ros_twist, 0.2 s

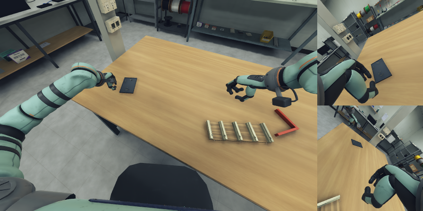R 421 -252 251, 0 0 -100, 82 57 0, 4, tips 15 28 91, 15 52 92, 5 36 63. L 538 266 148, 8 -19 -98, -98 -21 -4, 4, tips 15 -28 90, 15 -51 91, 6 -37 62. Base. Head 4 48. Camera 145 5 578, 55 5 -83, 7 -100 -1

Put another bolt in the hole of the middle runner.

right_twist: {linear: {x: 0.000, y: 0.000, z: 0.000}, angular: {x: 0.00, y: 0.00, z: 0.00}}
right_gripper: {position: 0.004}
right_thumb: {thumb_x: 0.000, thumb_y: 0.000, thumb_z: 0.000}
right_index: {index_x: 0.000, index_y: 0.000, index_z: 0.000}
right_middle: {middle_x: 0.000, middle_y: 0.000, middle_z: 0.000}
left_twist: {linear: {x: 0.095, y: 0.020, z: -0.082}, angular: {x: -0.18, y: -0.02, z: 0.66}}
left_gripper: {position: 0.004}
left_thumb: {thumb_x: 0.000, thumb_y: 0.000, thumb_z: 0.000}
left_index: {index_x: 0.000, index_y: 0.000, index_z: 0.000}
left_middle: {middle_x: 0.000, middle_y: 0.000, middle_z: 0.000}
cmd_vel: {linear: {x: 0.000, y: 0.000}, angular: {z: 0.00}}
head: {pan: 0.00, tilt: 0.00}
